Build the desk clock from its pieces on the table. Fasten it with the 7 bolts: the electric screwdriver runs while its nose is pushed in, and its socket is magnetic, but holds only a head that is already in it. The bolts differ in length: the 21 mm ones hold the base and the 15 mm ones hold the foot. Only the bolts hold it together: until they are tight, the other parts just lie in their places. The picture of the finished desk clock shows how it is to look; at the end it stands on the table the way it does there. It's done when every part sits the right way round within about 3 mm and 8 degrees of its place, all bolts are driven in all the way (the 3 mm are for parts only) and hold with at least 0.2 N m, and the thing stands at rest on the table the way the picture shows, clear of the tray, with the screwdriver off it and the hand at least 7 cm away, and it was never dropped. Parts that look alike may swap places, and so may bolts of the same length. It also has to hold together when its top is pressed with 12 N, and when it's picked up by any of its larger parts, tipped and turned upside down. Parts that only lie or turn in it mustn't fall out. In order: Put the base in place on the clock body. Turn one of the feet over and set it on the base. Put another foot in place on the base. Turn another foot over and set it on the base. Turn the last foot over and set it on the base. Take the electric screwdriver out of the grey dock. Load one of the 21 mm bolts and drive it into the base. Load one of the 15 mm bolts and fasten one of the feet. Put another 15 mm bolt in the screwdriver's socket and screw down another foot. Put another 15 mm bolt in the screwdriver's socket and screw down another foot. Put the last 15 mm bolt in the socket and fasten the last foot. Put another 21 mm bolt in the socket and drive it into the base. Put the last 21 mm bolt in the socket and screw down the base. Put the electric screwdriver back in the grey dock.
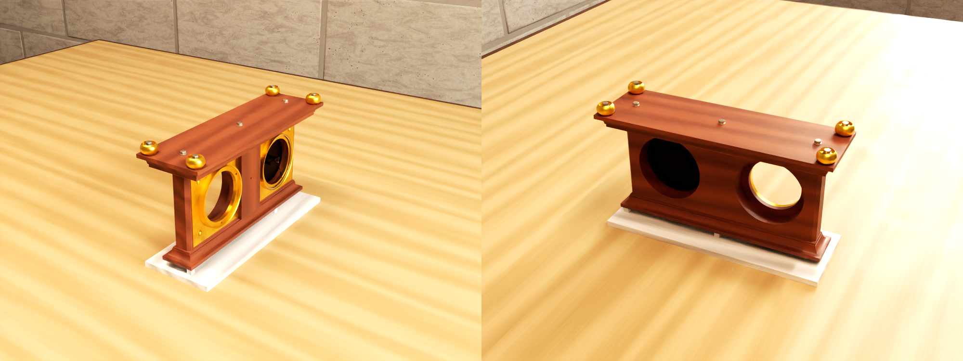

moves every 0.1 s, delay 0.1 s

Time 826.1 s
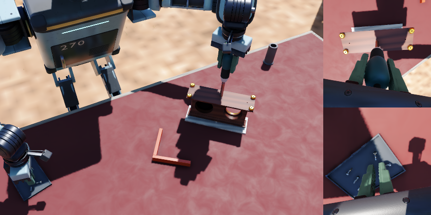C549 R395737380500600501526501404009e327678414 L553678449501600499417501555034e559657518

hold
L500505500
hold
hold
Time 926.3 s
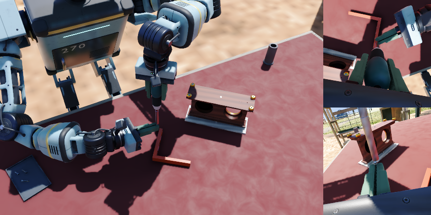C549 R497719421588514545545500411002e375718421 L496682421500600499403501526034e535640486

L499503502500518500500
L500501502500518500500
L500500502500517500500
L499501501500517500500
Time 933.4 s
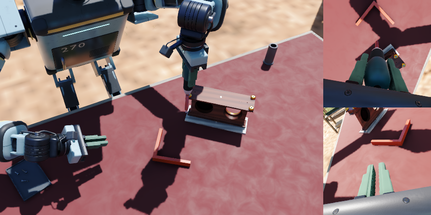C549 R452719406580544540535520408008e339701415 L522668425499600499462501593034e542639495

R451503487501504517500 L538492505500476500500e505496511
R451503488501506517500 L539492505500477500500
R452503488501507518500 L540492505500478500500
R453503488501507518500 L542493505500481500500
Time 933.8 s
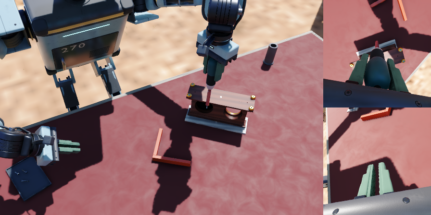C549 R430721400569563534520529406008e325691417 L539665427499600499431500573034e545638499

R453505490500507518500 L545494506500484500500
R453505491499508519500 L547496506500488500500
R453505491499510520500 L549497506500494500500e497497498
R453505491498511520500 L547502506
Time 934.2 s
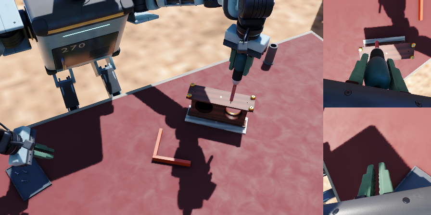C549 R409723395553581526500531405008e316683422 L560663430498600499417500556034e546638500

R453506492498512521500 L540506506499500499500
R454506494497513522500 L529512505
R456507495495514522500 L517516502
R462510497494514522500 L508517500
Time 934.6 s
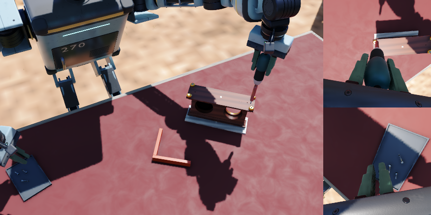C549 R388726392528595514472522407008e309677426 L575667432499600498417500555034e545639499

R469513499493514520500 L502513500
R478517501494511516500 L500506500
R487520502496507511500 L500502501
R495519501498504506500
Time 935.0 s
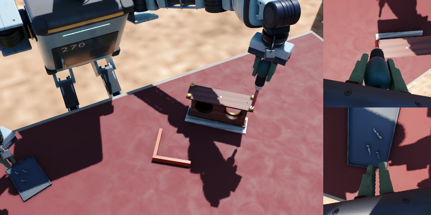C549 R376732391503600502452503413008e307676428 L577672432499600498417501555034e547642500

R499514501
R500508501
R500503500
hold
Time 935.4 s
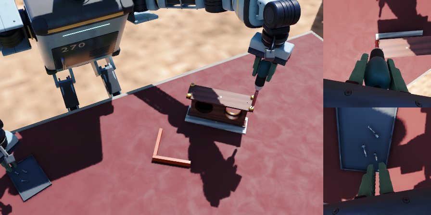C549 R376737392500600501449501414008e308677428 L577672432499600498417500556034e547642500

hold
hold
hold
hold
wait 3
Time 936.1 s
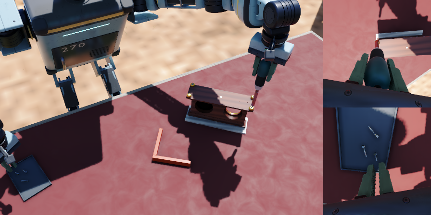C549 R376737391500600501449501414008e308678428 L577672432499600498417500556034e547642500

hold
hold
hold
hold
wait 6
